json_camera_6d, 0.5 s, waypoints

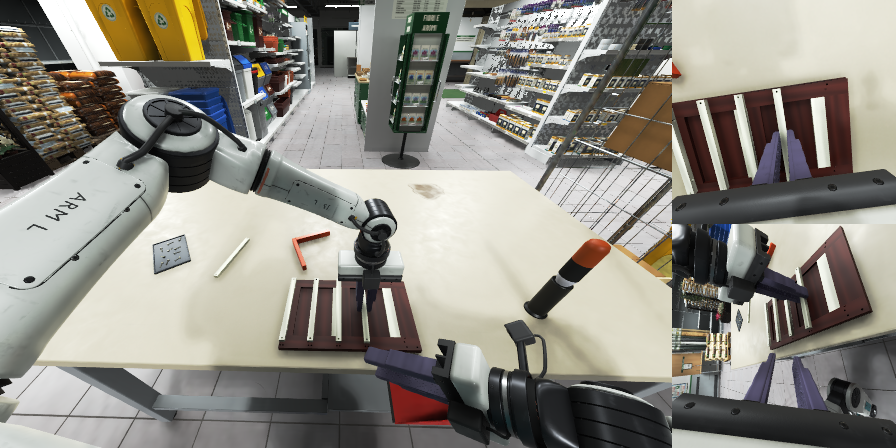R 72 236 380, -70 18 69, 51 81 30, 30. L 69 198 551, 0 79 61, 100 1 -1, 12. Base. Head 16 38. Camera 522, 0 -79 -61
{"right": {"position": [0.072, 0.236, 0.380], "rotation": [0.500, -0.560, 0.661, 0.507, 0.808, 0.301], "gripper": 0.030}, "left": {"position": [0.069, 0.198, 0.551], "rotation": [0.017, -0.614, 0.789, 1.000, 0.010, -0.014], "gripper": 0.012}, "base": [0.000, 0.000, 0.000], "head": [0.279, 0.662]}

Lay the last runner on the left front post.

{"right": {"position": [0.072, 0.236, 0.380], "rotation": [0.500, -0.560, 0.661, 0.507, 0.808, 0.301], "gripper": 0.030}, "left": {"position": [0.068, 0.194, 0.549], "rotation": [0.018, -0.614, 0.789, 1.000, 0.009, -0.015], "gripper": 0.026}, "base": [0.000, 0.000, 0.000], "head": [0.279, 0.662]}
